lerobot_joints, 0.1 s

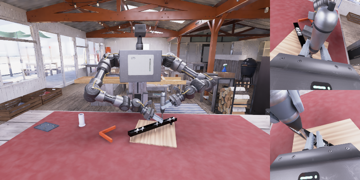R joints 58 21 -107 106 3 -26 -119, 436 98 74, 30 83 -47, 94 -34 0, 11. L joints 42 49 -53 117 -53 14 -131, 409 113 168, -8 -88 -47, -100 9 0, 35. Torso joints 745. Base. Camera 1359 -188 527, -96 11 -24, 11 99 0
{"right_j1.pos": 58.3, "right_j2.pos": 21.1, "right_j3.pos": -106.9, "right_j4.pos": 106.4, "right_j5.pos": 3.0, "right_j6.pos": -26.3, "right_j7.pos": -118.8, "right_grip.pos": 10, "left_j1.pos": 42.0, "left_j2.pos": 49.2, "left_j3.pos": -53.0, "left_j4.pos": 116.5, "left_j5.pos": -53.3, "left_j6.pos": 13.5, "left_j7.pos": -131.3, "left_grip.pos": 32, "t1.pos": 745.3, "forward.pos": 0.0, "left.pos": 0.0, "turn_left.pos": 0.0}

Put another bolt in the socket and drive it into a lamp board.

{"right_j1.pos": 58.3, "right_j2.pos": 20.9, "right_j3.pos": -107.1, "right_j4.pos": 106.0, "right_j5.pos": 2.4, "right_j6.pos": -26.5, "right_j7.pos": -118.5, "right_grip.pos": 10, "left_j1.pos": 42.2, "left_j2.pos": 49.0, "left_j3.pos": -53.1, "left_j4.pos": 116.2, "left_j5.pos": -53.5, "left_j6.pos": 13.7, "left_j7.pos": -131.3, "left_grip.pos": 0, "t1.pos": 744.7, "forward.pos": 0.1, "left.pos": 0.1, "turn_left.pos": 0.0}
